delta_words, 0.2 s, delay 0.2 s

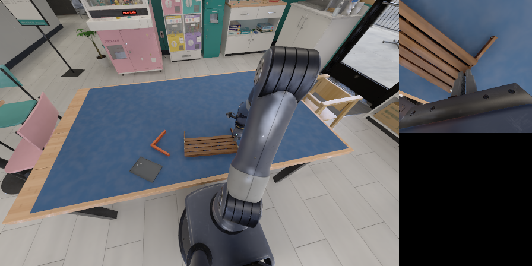R 215 647 443, 0 100 -1, 50 1 87, 6. Base. Camera 687, 0 80 60, 100 0 0

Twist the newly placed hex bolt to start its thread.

R down 1 cw 11 close 3 B500500500
